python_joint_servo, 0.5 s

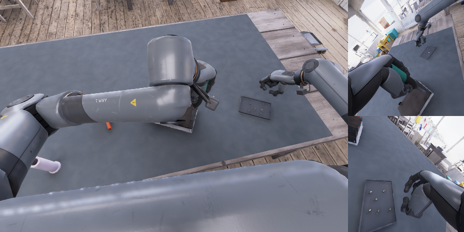R joints -2 63 -6 86 88 -52 -39, 500 -493 78, -3 5 -100, 88 47 0, 3, tips 17 32 108, 25 60 109, 6 44 75, -13 40 66. L joints 52 27 -63 135 34 -92 55, 369 -113 304, 0 0 -100, -70 71 0, 25, tips 16 -26 123, 25 -66 125, 6 -68 125, -14 -60 121. Torso joints 716. Base. Camera 113 -8 691, 45 -6 -89, -13 -99 0
right.servo_j([-0.030, 1.094, -0.109, 1.505, 1.536, -0.909, -0.674])
right.gripper.move(0.003)
right.move_thumb(0.017, 0.032, 0.108)
right.move_index(0.025, 0.060, 0.109)
right.move_middle(0.006, 0.044, 0.075)
right.move_ring(-0.013, 0.040, 0.066)
left.servo_j([0.906, 0.470, -1.104, 2.361, 0.587, -1.600, 0.958])
left.gripper.move(0.025)
left.move_thumb(0.016, -0.026, 0.123)
left.move_index(0.025, -0.066, 0.125)
left.move_middle(0.006, -0.068, 0.125)
left.move_ring(-0.014, -0.060, 0.121)
torso.move(0.716)
base.move(0.000, 0.000, 0.000)

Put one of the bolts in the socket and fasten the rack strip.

right.servo_j([0.363, 0.960, -0.277, 1.096, 1.694, -1.408, -1.276])
right.move_thumb(0.017, 0.033, 0.108)
left.servo_j([0.907, 0.470, -1.101, 2.362, 0.590, -1.602, 0.958])
left.gripper.move(0.010)
left.move_thumb(0.022, -0.064, 0.106)
left.move_index(0.023, -0.041, 0.115)
left.move_middle(0.006, -0.053, 0.119)
left.move_ring(-0.014, -0.061, 0.121)
